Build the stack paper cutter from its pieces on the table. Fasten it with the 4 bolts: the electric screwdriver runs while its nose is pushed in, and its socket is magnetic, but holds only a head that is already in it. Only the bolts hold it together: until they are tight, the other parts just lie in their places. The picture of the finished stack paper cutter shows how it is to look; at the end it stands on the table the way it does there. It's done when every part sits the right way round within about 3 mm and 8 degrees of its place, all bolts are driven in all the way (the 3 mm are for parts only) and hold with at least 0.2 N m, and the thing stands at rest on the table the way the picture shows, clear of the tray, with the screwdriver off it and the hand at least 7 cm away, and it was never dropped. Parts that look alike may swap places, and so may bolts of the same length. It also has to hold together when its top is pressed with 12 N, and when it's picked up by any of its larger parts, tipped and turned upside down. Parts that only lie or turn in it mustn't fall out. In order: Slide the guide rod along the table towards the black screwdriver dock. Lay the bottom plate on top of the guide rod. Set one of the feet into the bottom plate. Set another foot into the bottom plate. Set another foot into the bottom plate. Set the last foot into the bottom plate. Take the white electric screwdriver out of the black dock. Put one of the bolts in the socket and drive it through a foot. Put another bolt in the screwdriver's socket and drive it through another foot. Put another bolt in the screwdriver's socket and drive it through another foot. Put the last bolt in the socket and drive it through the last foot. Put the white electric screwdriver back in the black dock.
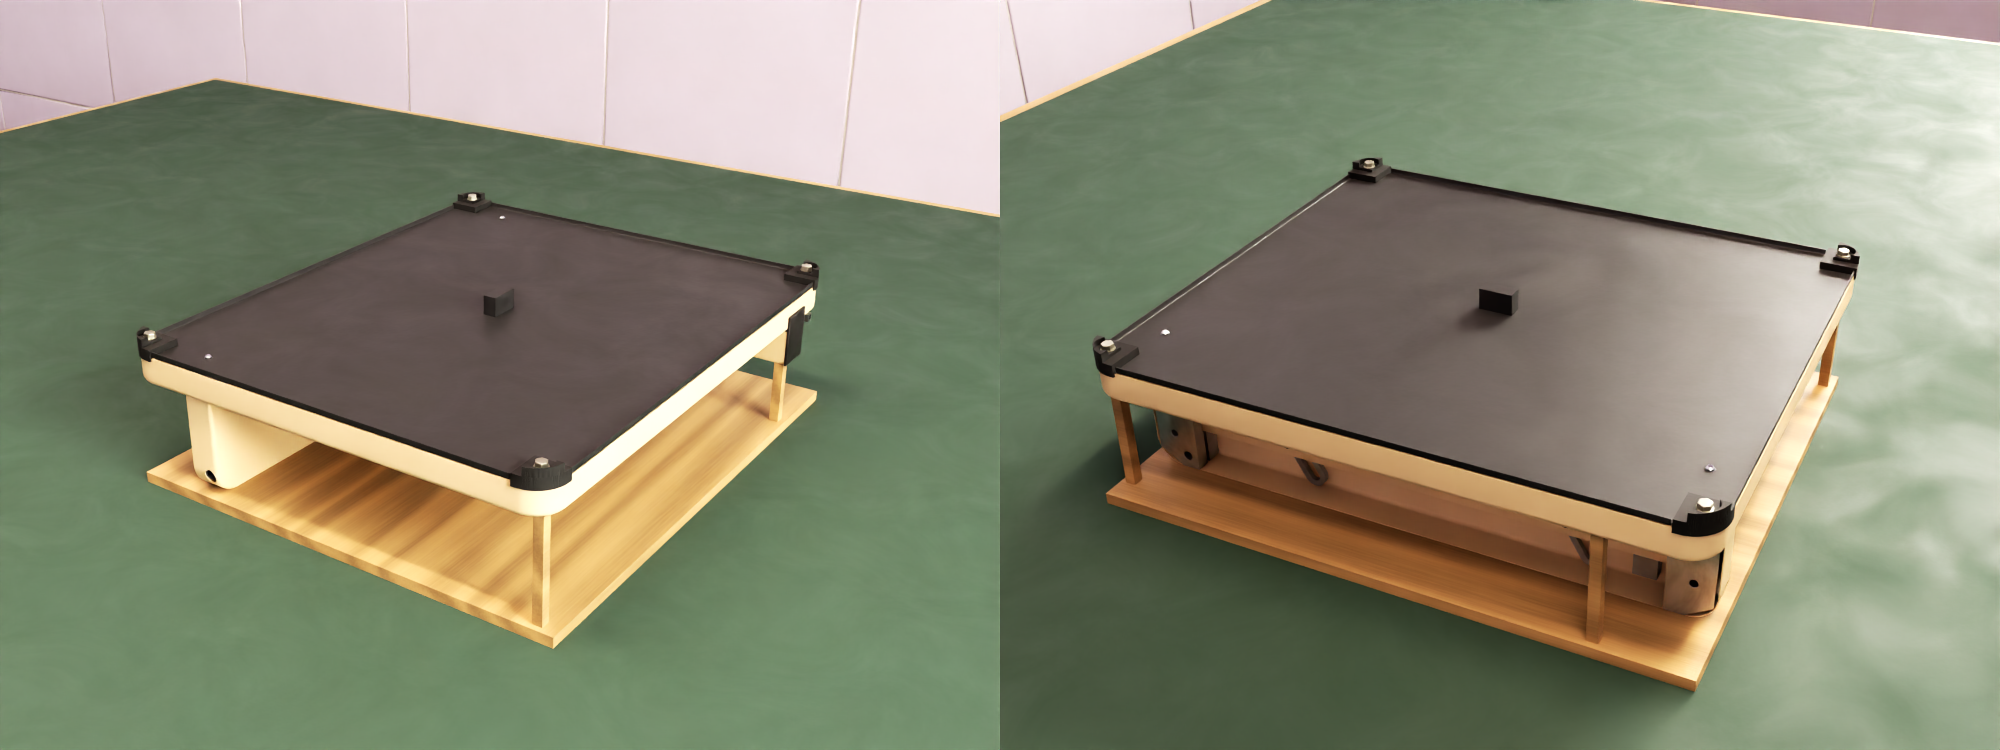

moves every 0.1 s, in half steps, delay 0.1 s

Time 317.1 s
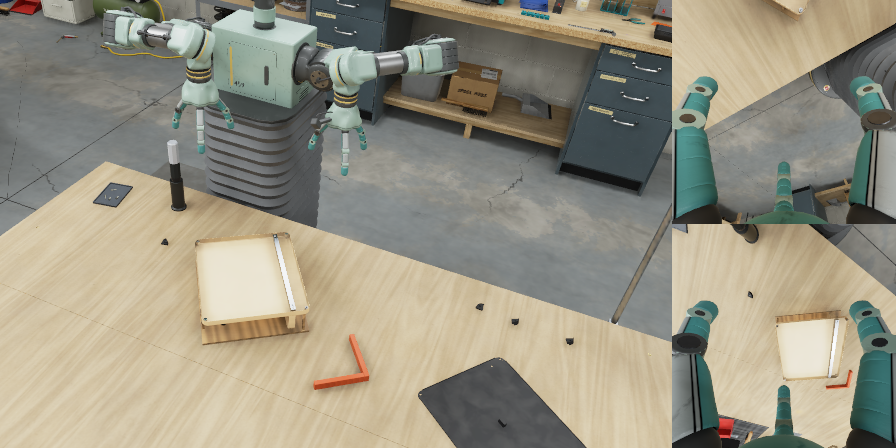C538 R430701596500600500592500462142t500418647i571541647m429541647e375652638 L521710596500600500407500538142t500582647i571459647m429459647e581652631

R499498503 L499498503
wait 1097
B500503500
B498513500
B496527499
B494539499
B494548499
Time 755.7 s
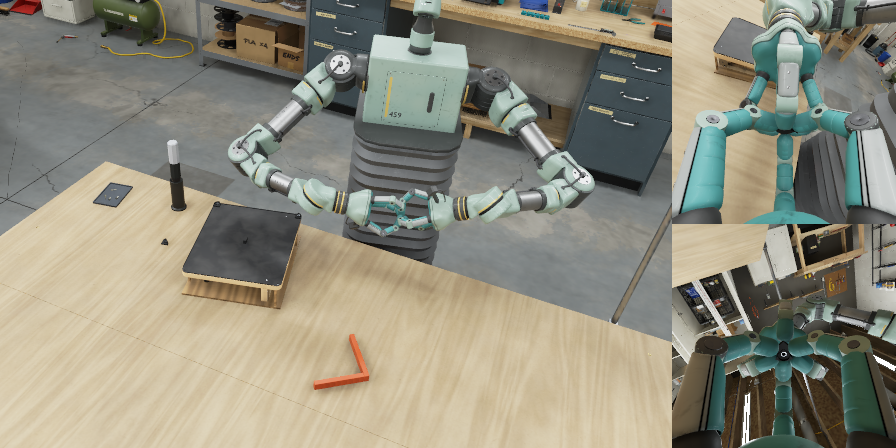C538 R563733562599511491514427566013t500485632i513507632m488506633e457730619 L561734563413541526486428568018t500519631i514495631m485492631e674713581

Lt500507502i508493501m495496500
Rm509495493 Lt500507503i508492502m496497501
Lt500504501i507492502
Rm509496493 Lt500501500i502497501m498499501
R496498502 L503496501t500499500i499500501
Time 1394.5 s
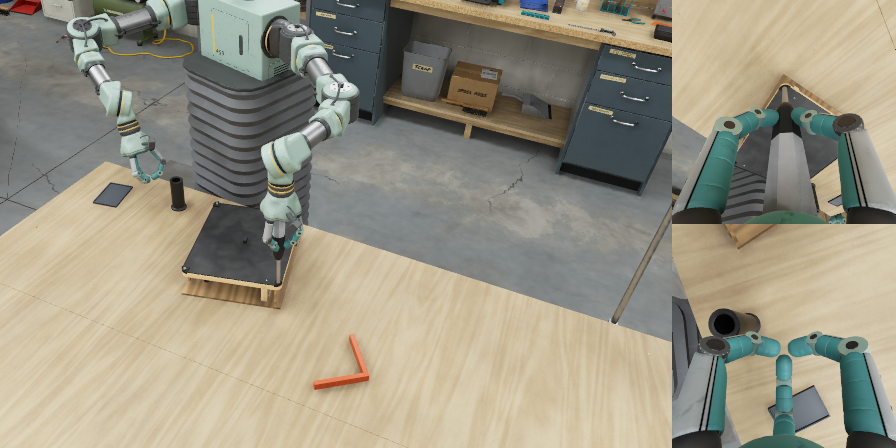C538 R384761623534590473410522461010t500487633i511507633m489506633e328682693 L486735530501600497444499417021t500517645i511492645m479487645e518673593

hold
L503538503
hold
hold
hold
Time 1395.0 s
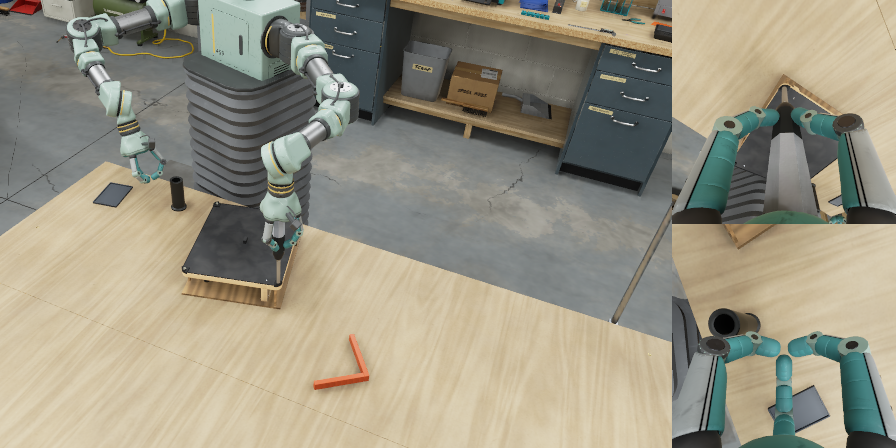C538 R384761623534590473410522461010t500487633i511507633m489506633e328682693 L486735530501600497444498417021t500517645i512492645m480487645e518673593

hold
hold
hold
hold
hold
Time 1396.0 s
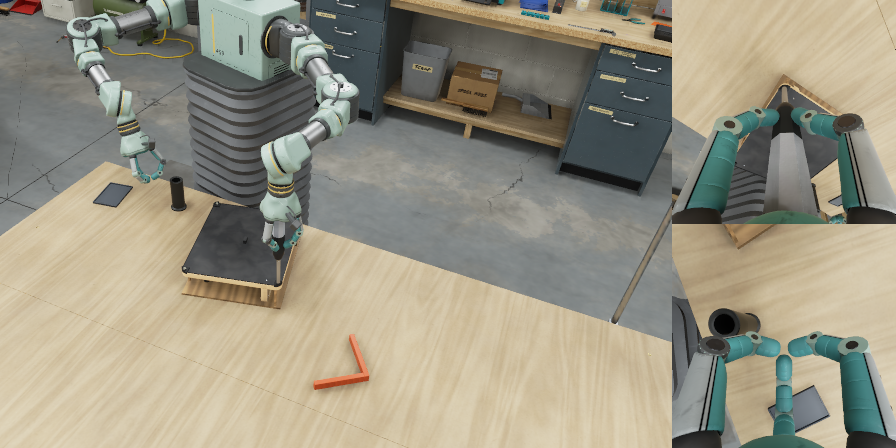C538 R384761623534590473410522461010t500487633i511507633m489506633e328682693 L486735530501600497444498417021t500517645i512492645m480487645e518673593

hold
hold
hold
hold
hold
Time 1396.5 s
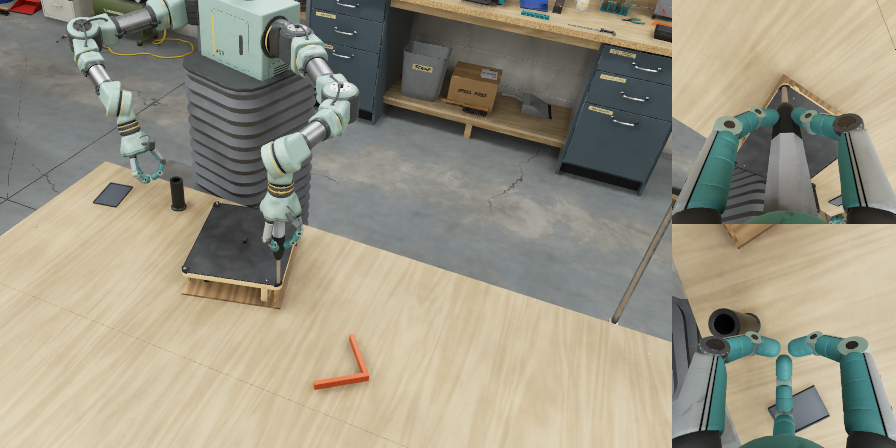C538 R384761623534590473410522461010t500487633i511507633m489506633e328682693 L486735530501600497444498417021t500517645i512492645m480487645e518673593

hold
hold
hold
hold
hold
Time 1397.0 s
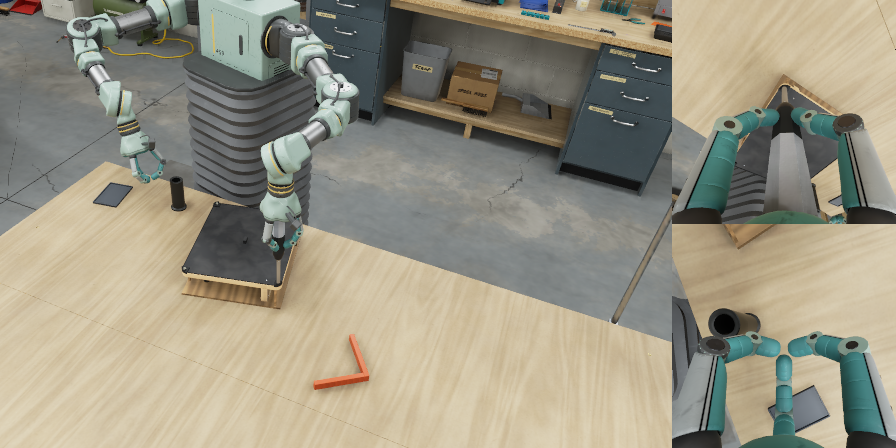C538 R384761623534590473410522461010t500487633i511507633m489506633e328682693 L486735530501600497444498417021t500517645i512492645m480487645e518673593

hold
hold
hold
hold
hold
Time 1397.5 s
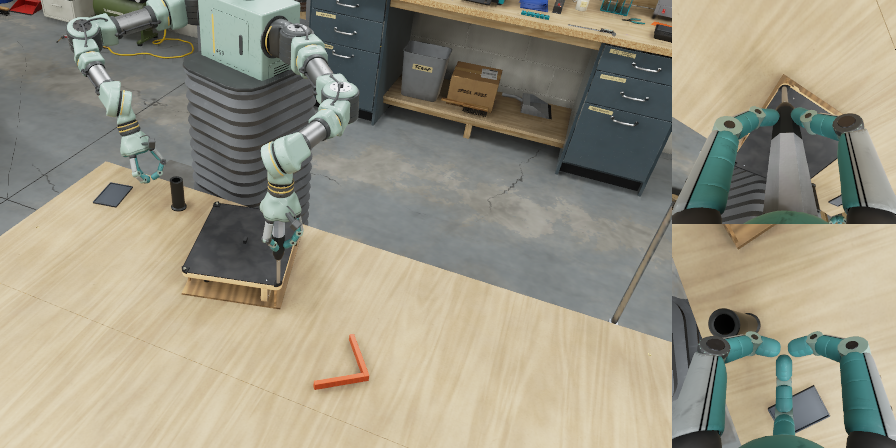C538 R384761623534590473410522461010t500487633i511507633m489506633e328682693 L486735530501600497444498417021t500517645i512492645m480487645e518673593

hold
hold
hold
hold
hold
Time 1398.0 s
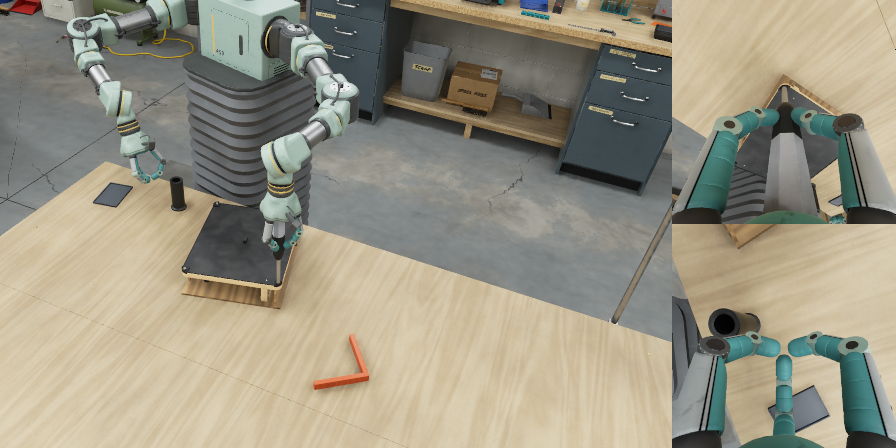C538 R384761623534590473410522461010t500487633i511507633m489506633e328682693 L486735530501600497444498417021t500517645i512492645m480487645e518673593

hold
hold
hold
hold
hold
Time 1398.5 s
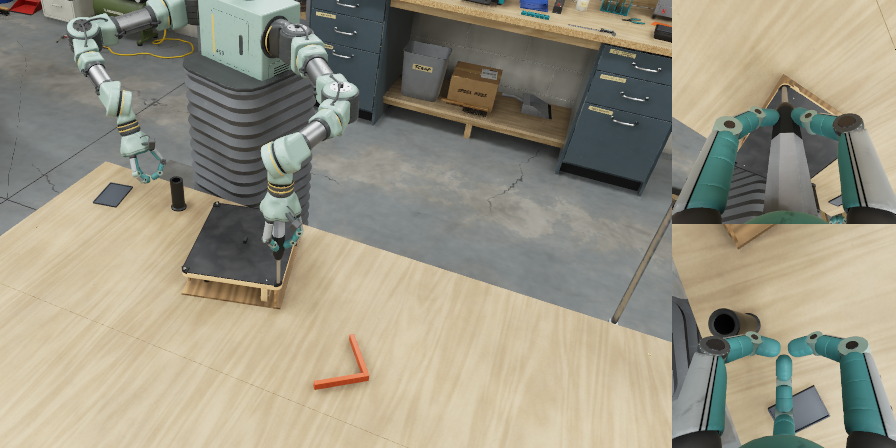C538 R384761623534590473410522461010t500487633i511507633m489506633e328682693 L486735530501600497444498417021t500517645i512492645m480487645e518673593

hold
hold
hold
hold
hold
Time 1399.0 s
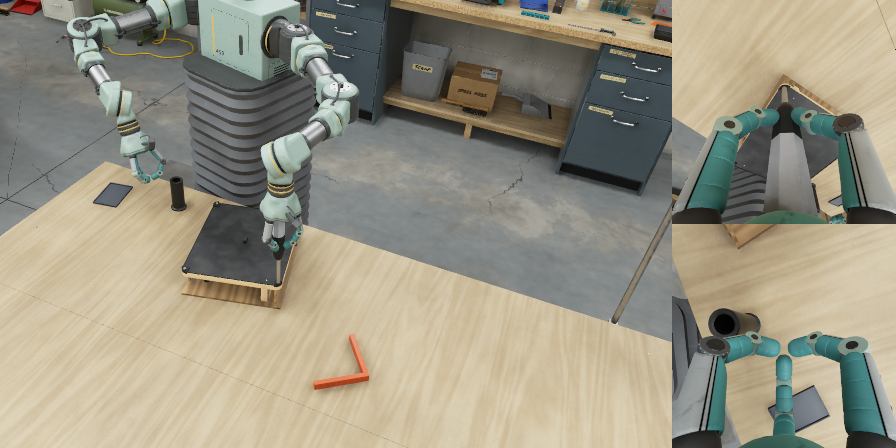C538 R384761623534590473410522461010t500487633i511507633m489506633e328682693 L486735530501600497444498417021t500517645i512492645m480487645e518673593

hold
hold
hold
hold
hold
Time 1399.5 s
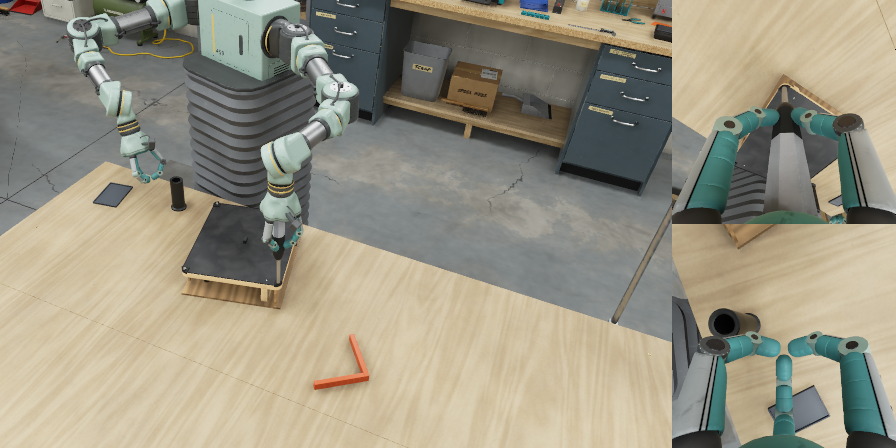C538 R384761623534590473410522461010t500487633i511507633m489506633e328682693 L486735530501600497444498417021t500517645i512492645m480487645e518673593

hold
hold
hold
Lt500489495i484510490m517511492
L503530503t500497499i495503498m505503499
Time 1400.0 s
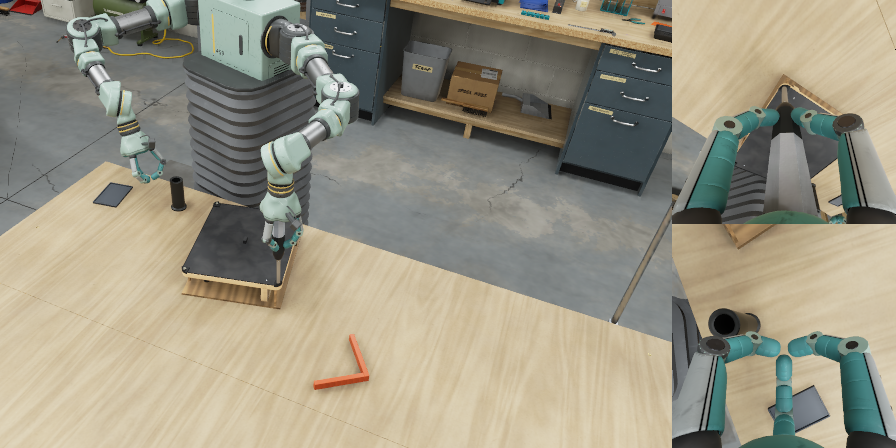C538 R384761623534590473410522461010t500487633i511507633m489506633e328682693 L486735530501600497444498417021t500517645i512492645m479487645e518673593

L503520503t500501500i501500500m499500500
L503512503t500502500i501499500m498499500
L505508502t500503500i502499500m497499500
L505504502t500504500i504498500m496498500
L504502505t500508501i511494501m494497501
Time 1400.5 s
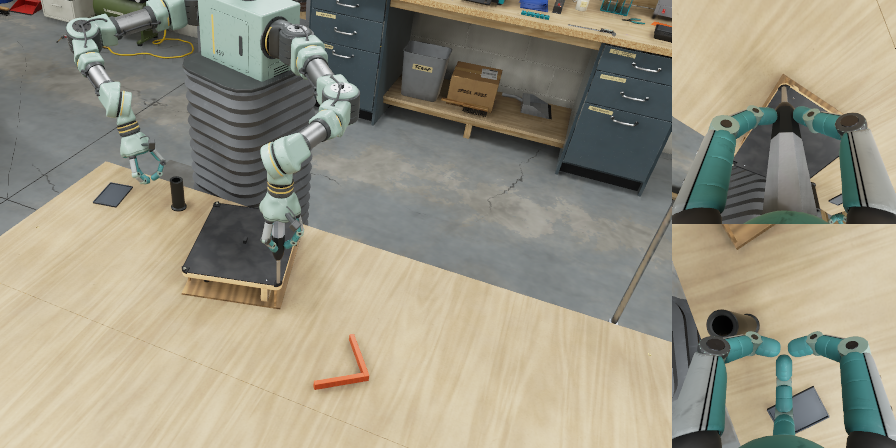C538 R384761622533590473410522462010t500487633i511507633m489506633e328682693 L486735530501600498443499418029t500521645i515490645m476485645e519672594

Lm495498501
L501508506t500506501i508496501m498500501
L500514504t500503501m502502500
L500518504
L502512504m502502500
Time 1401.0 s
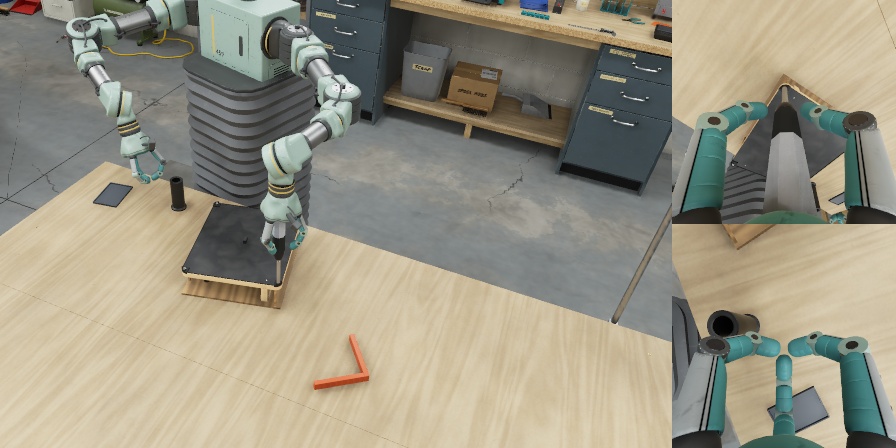C538 R384761622533590473410522461010t500487633i511507633m489506633e328682693 L486735530501600498443499418043t500529646i525485647m474484646e519672594

L502504504
L502502504
L502500504t500495500i496503500m503502500
Lm504502500
Lt500495500i496503500
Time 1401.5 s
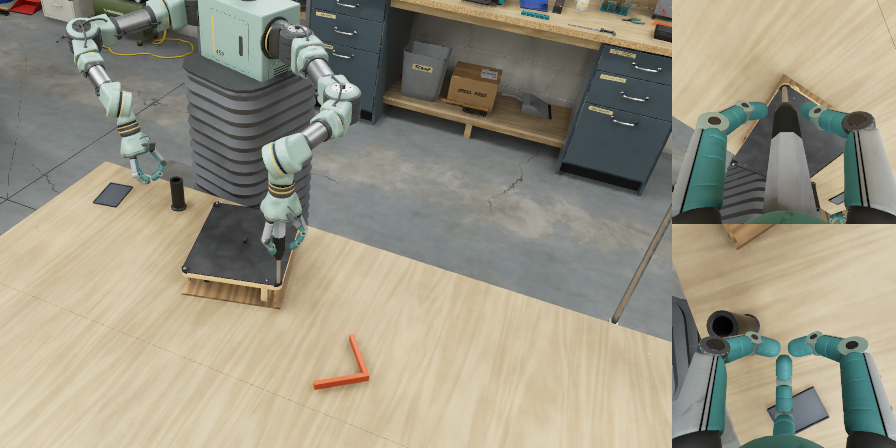C538 R384761622533590473410522462010t500487633i511507633m489506633e328682693 L486735530501600498443499418037t500526647i523487647m476486646e519672594

L500500504t500495500i495502500m504502500
L502500504t500495500i495502500m499500500
L501498502t500495500i495502500
Lt500495500i496503500m499499500
Lt500499500i496503500
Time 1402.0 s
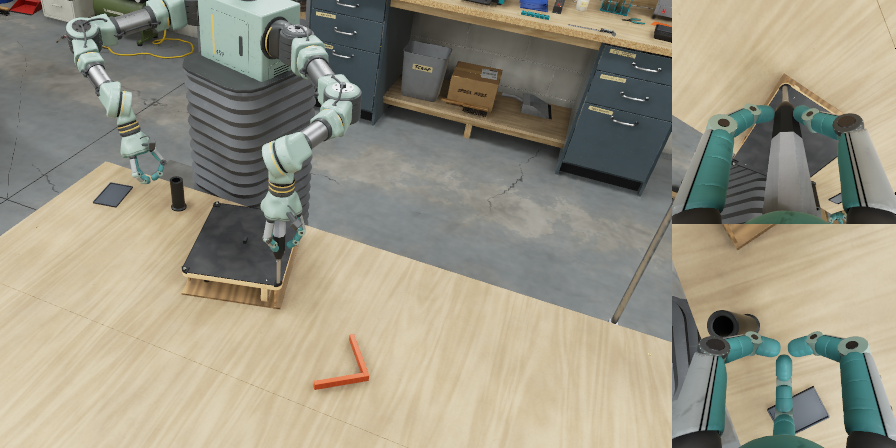C538 R384761622533590473410522461010t500487633i511507633m489506633e328682693 L486734530501600498443499418028t500520647i517490647m476487647e519672594

Lt500501500i496503500
Li495503500
Li495503500
Lt500498499i498501499m502501499
Lt500490496i489506493m512507495
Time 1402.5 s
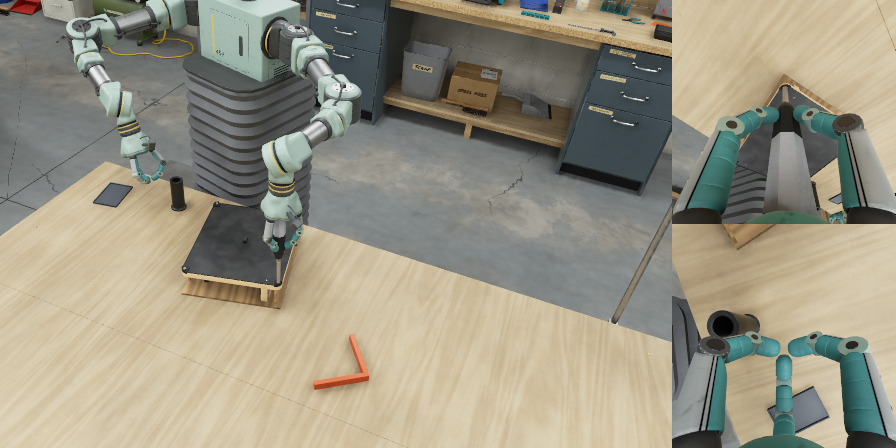C538 R384761622533590473410522461010t500487633i511507633m489506633e328682693 L486734530501600498443499418026t500520647i513493648m476486647e519672594

Lt500482492i480511486m521512490
Lt500479490i475514482m525515486
Lt500481490e492512497
hold
hold
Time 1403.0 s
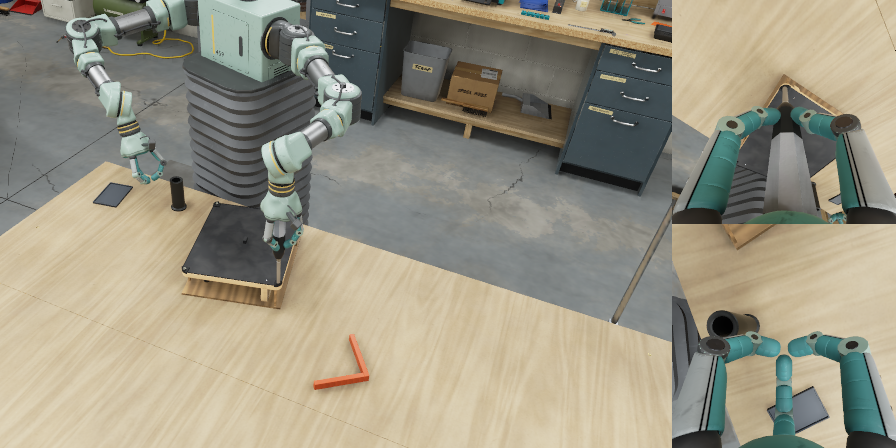C538 R384761622533590473410522461010t500487633i511507633m489506633e327683693 L486734530501600498443499418021t500517646i512494646m478487646e519672594

L500498504
L501490506
L501480506i476513483m524514486
L501464506
L498446505
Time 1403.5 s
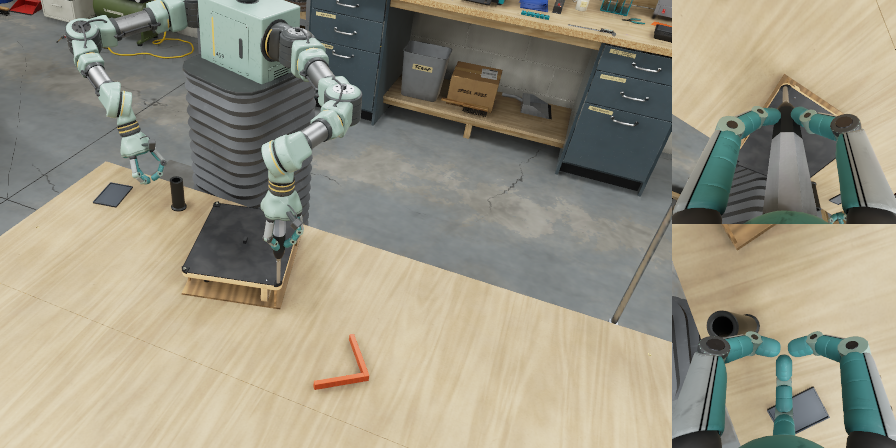C538 R384761622533590473410522462010t500487633i511507633m489506633e327683693 L486733530501600498443499418021t500517646i512494646m478487646e520672594

L498438505
L498448505
L500464504i476512483
hold
Lm525514486
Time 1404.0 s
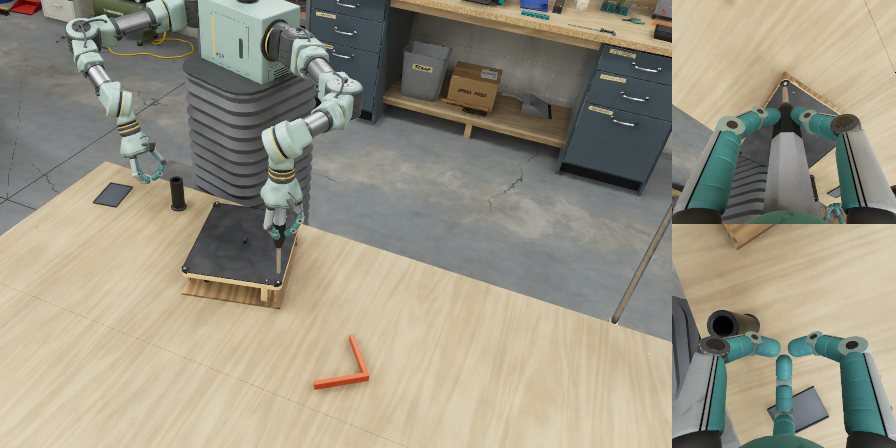C538 R384761622533590473410522461010t500487633i511507633m489506633e327683693 L486725530501600498443499418021t500517646i512494646m478487646e519668594

hold
hold
hold
hold
Li477512484
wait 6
Li476511484
Lt500481490
hold
hold
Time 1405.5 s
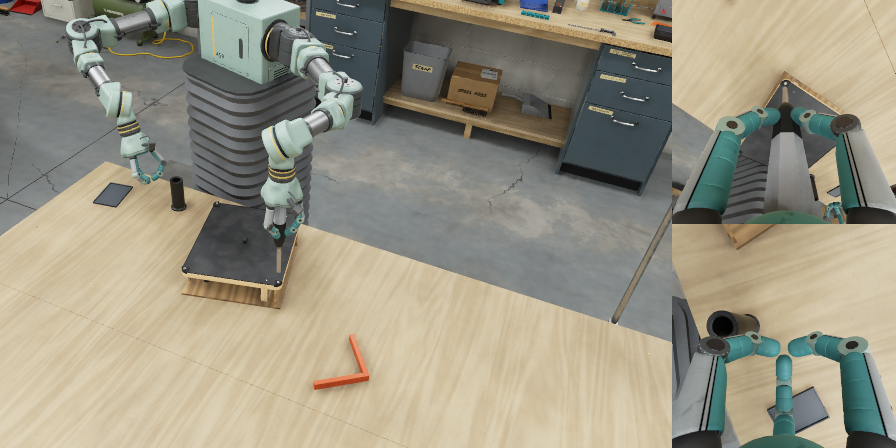C538 R384761622533590473410522462010t500487633i511507633m489506633e327683693 L486725530501600498443499418021t500517646i512493646m478487646e519668594

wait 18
Li477511485
hold
hold
hold
hold
Li476510484
Lm526514485
hold
hold
hold
hold
hold
hold
hold
hold
Li476510485
hold
hold
hold
hold
hold
hold
hold
hold
hold
hold
hold
hold
Lt501482490
Lt501482490
Lt501482490m526514485
Lt501482490
Lt501482490
Lt501482490
Lt501482490
Lt501482490
Lt501482490
Lt501482490
Lt501482490
Lt501482490
Lt501482490
Lt501482490
Lt501482490i476509485
Lt501482490
Lt501482490
Lt501482490
Lt501482490
Lt501482490
Lt501482490
Lt501482490
Lt501482490
Lt501482490
Lt501482490
Lt501482490
Lt501482490
Lt501482490
Lt501482490
Lt501482490
Lt501482490
Lt501482490
Lt501482490
Lt501482490
Lt501482490
Lt501482489
Lt501482489
Lt501482490
Lt501482490
Lt501482490
Lt501482490
Lt501482490
Lt501482490
Lt501482490
Lt501482490
Lt501482490
Lt501482490
Lt501482490m526514484
Lt501482490
Lt501482490
Lt501482490
Lt501482490
Lt501482490
Lt501482490
Lt501482490
Lt501482490
Lt501482490
Lt501482490
Lt501482490
Lt501483490
Lt501483490
Lt501483491
Lt501482491
Lt501482491
Lt501482490
Lt501482490m527514484
Lt501483490
Lt501483490
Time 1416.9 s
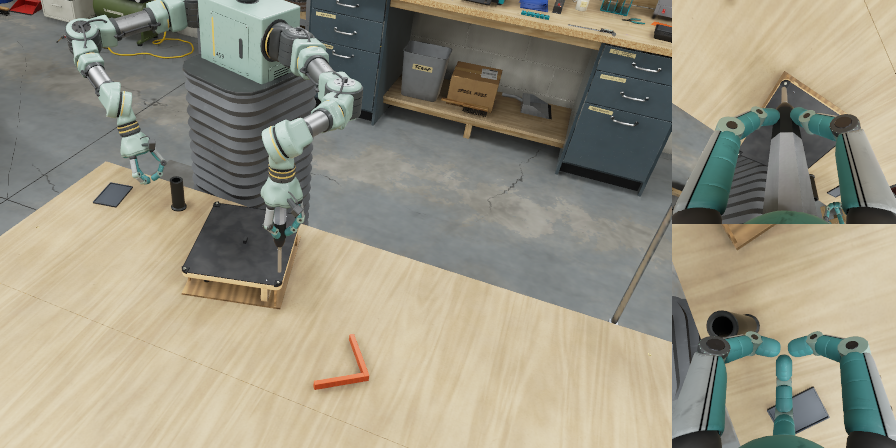C538 R384761622533590473410522462010t500487633i511507633m489506633e327683693 L486725530501600498443499418021t500517646i512493647m479486646e519668594

Lt501483490
Lt501483490m526514484
Lt501483491
Lt501483491
Lt501483491
Lt501483491
Lt501483491
Lt501483491
Lt501483491
Lt501483491i475509485
Lt501483491
Lt501483491
Lt501483491
Lt501483491m526515484
Lt501483491
Lt501483491
Lt501483491
Lt501483491
Lt501483491
Lt501483491
Lt501483491
Lt501483491
Lt501483491
Lt501483491
Lt501483491
Lt501483491
Lt501483491
Lt501483491m527514484
Lt501483491
Lt501483491
Lt501483491i475509484
Lt501483491
Lt501483491
Lt502483491
Lt502483491
Lt502483491
Lt502483491
Lt502483491
Lt502483491
Lt502483491
Lt502483491
Lt502483491
Lt502483491
Lt502483491
Lt502483491
Lt502483491
Lt502483491
Lt502483491
Lt502483491
Lt502483491
Lt502483491
Lt502483491
Lt502483491
Lt502483491
Lt502483491
Lt502483491
Lt502483491
Lt502483491
Lt502483491
Lt502483491
Lt502483491
Lt502483491
Lt502484491
Lt502484491i474509484
Lt502484491
Lt502483491
Lt502484491
Lt502484491
Lt502484491
Lt502484492
Lt502484492
Lt502484492
Lt502483491
Lt502483491
Lt502484491
Lt502484491
Lt502484491
Lt502484492
Lt502484492
Lt502484492
Lt502484491
Lt502484491
Lt502484491
Lt502484492
Lt502484492
Lt502484492
Lt502484491m526515483
Lt502484491
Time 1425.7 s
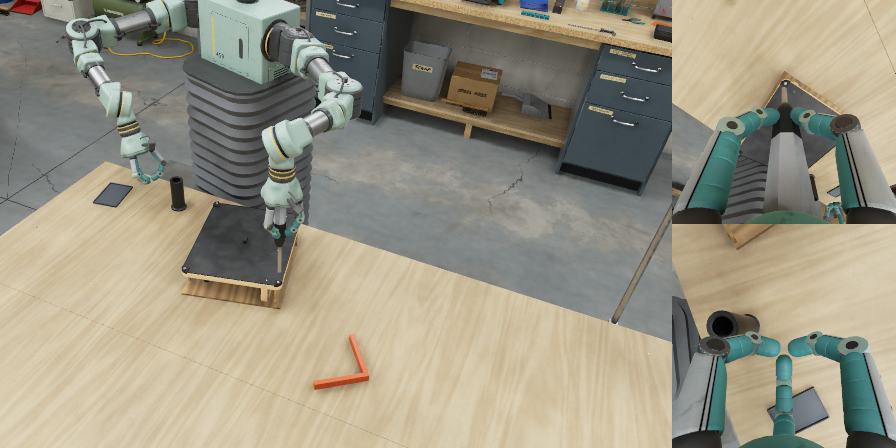C538 R384761622533590473410522461010t500487633i511507633m489506633e327683693 L486725530501600498443499418021t500517646i512493647m479486646e519668594

Lt502484491
Lt502484492
Lt502484492
Lt502484492
Lt502484492
Lt502484491
Lt502484491
Lt502484491
Lt502484492
Lt502484492
Lt502484492
Lt502484492
Lt502484492
Lt502484492m527514484
Lt502484492
Lt502484492
Lt502484491
Lt502484491
Lt502484492
Lt502484492
Lt502484492
Lt502484492
Lt502484491
Lt502484491
Lt502484492
Lt502484492
Lt502484492
Lt502484492
Lt502484492
Lt502484492
Lt502484492
Lt502484492
Lt502484492
Lt502484492
Lt502484492
Lt502484492
Lt502484492
Lt502484492
Lt502484492
Lt502484492
Lt502484492
Lt502484492
Lt502484492
Lt502484492
Lt502484492
Lt502484492
Lt502484492
Lt502484492
Lt502484492
Lt502484492
Lt502484492
Lt502484492
Lt502484492
Lt502484492
Lt502484492
Lt502484492
Lt502484491
Lt502484491
Lt502484491
Lt502484491
Lt502484491
Lt502484491i475509484
Lt502484491
Lt502484491
Lt502484492m527514484
Lt502484492
Lt502484491
Lt502484491
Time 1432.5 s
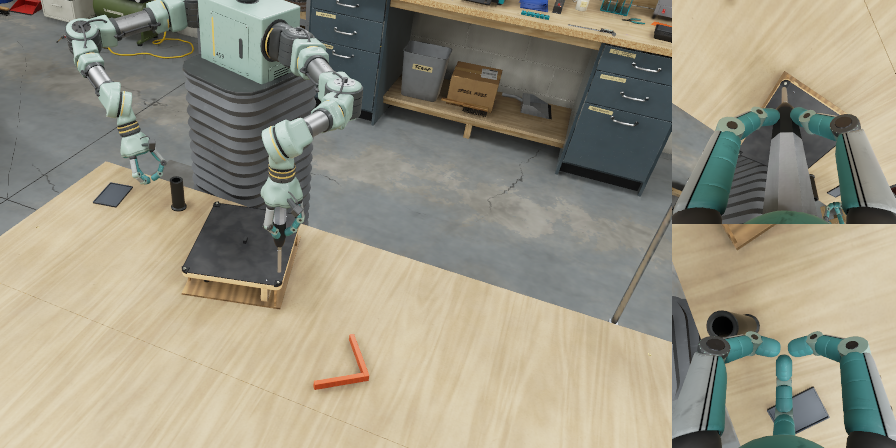C538 R384761622533590473410522462010t500487633i511507633m489506633e327683693 L486725530501600498443499418021t500517646i511493647m479486646e519668594

Lt502484491
Lt502484491
Lt502484491
Lt502484491
Lt502484492
Lt502484492
Lt502484492
Lt502484491
Lt502484491
Lt502484491
Lt502484492
Lt502484492
Lt502484492
Lt502484491
Lt502484491
Lt502484491
Lt502484492
Lt502484492
Lt502484492
Lt502484492
Lt502484491
Lt502484491
Lt502484491
Lt502484492
Lt502484492
Lt502484492
Lt502484492
Lt502484492
Lt502484492
Lt502484492
Lt502484492
Lt502484492
Lt502484492
Lt502484492
Lt502484492
Lt502484492
Lt502484492
Lt502484492
Lt502484492
Lt502484492
Lt502484492
Lt502484492
Lt502484492
Lt502484492
Lt502484492
Lt502484492i475509485
Lt502484492
Lt502484491
Lt502484492i474510484
Lt502484492
Lt502484491i475509484
Lt502484492i475509485
Lt502484492
Lt502484491m527514483
Lt502484491i475509484
Lt502484491
Lt502484491
Lt502484491
Lt502484491
Lt502484492
Lt502484492
Lt502484492
Lt502484491
Lt502484491
Lt502484491
Lt502484492
Lt502485492
Lt502485492
Lt502484492
Lt502484492
Lt502484492
Lt502484491
Lt502484491
Lt502484492
Lt502485492
Lt502485492
Lt502485492
Lt502484492
Lt502484492
Lt502485492
Lt502485492
Lt502484492
Lt502484492
Lt502484492
Lt502485492
Lt502485492
Lt502484492
Lt502484492
Lt502484492
Lt502485492
Lt502485492
Lt502484492
Lt502484492
Lt502484492
Lt502485492
Lt502485492
Lt502485492
Lt502484492
Lt502484492
Lt502485492
Lt502485492
Lt502485492
Lt502484492
Lt502484492
Lt502485492
Lt502485492
Lt502485492
Lt502485492
Lt502485492
Lt502485492
Lt502485492
Lt502485492
Lt502485492
Lt502485492
Lt502485492
Lt502485492
Lt502485492
Lt502485492
Lt502485492
R498494505 L496490506500502500500t502485492
R493488514501500502500 L491480513500512500500t502485492
R485480525502500504500 L479472527500526500500t502485492
R471476538504500505500 L461470549500550500500t502485492
R460474552505500506500 L443474572502570499500t502485492
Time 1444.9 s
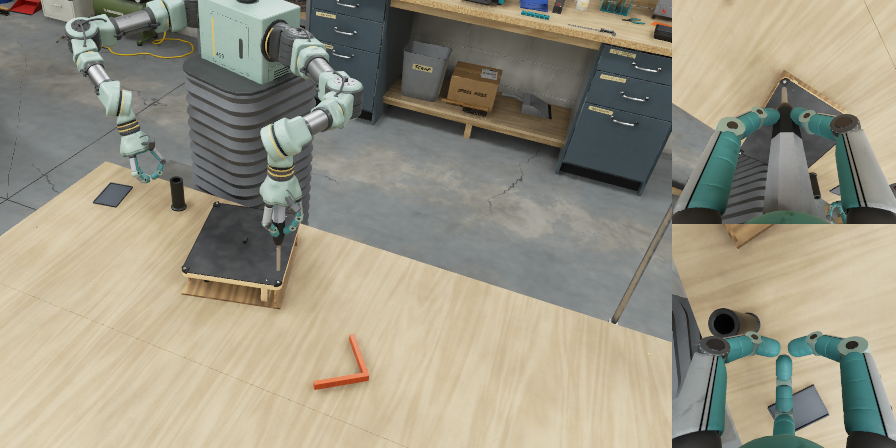C538 R383760624533591473410521462010t500487633i511507633m489506633e326681695 L485723532501600498438499422021t500517646i511493647m479486646e521667595

R451478565509500509500 L426478593504588498500t502485492
R442480575509500511500 L415484607504598498500t502485492
R436484580509500511500 L410490614504604500500t502485492i474509484
R431486585509500511500 L409494617504606500500t502485492
R427484584509500511500 L407494618504608500500t502485492
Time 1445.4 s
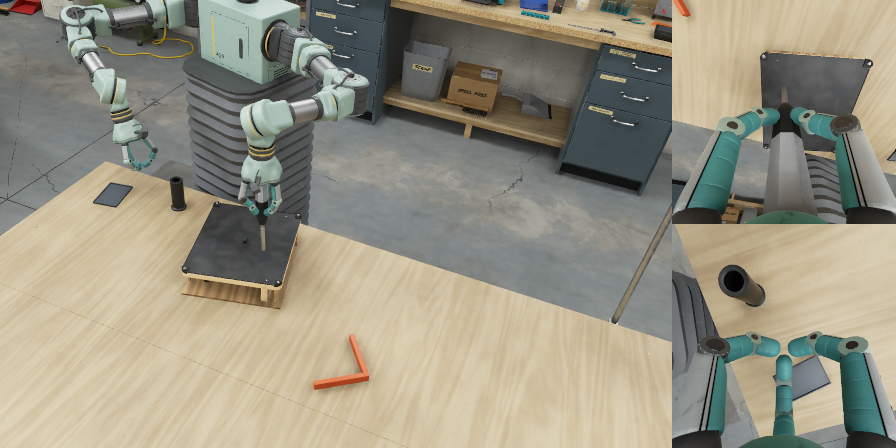C538 R373756636527594478409517463010t500487633i511507633m489506633e319674705 L470721549501600499405501469021t500517646i511493647m479486646e523665596

R426484587510500513500 L408492620504608500500t502485492
R427482586510500513500 L406492621504608500500t502485492i475509484
R431484589510500513500 L406494621505608502500t502485492
R433484588510500513500 L406494621503606503500t502485492
R432486586510500513500 L408494620503606503500t502485492i474509484
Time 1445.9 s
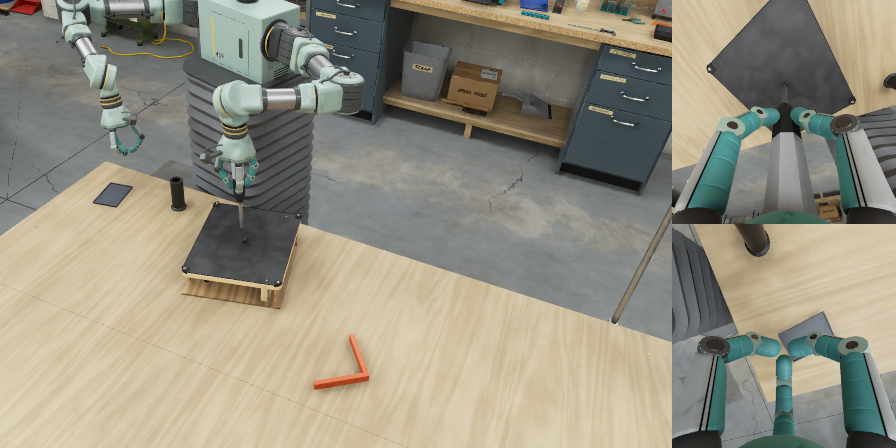C538 R359754652519597484408512464010t500487633i511507633m489506633e314668719 L453720570501600500408501538021t500517646i511493647m479486646e518664594

R431488585510500513500 L408494620503606501500t502485492
R429488585512500512500 L405496619503608501500t502485492
R428488588512500512500e489470571 L405498619503608501500t502485492i475509484
R427486591512500512500 L405500619503608503500t502485492
R426482592510500513500 L408498620503606503500t502485492
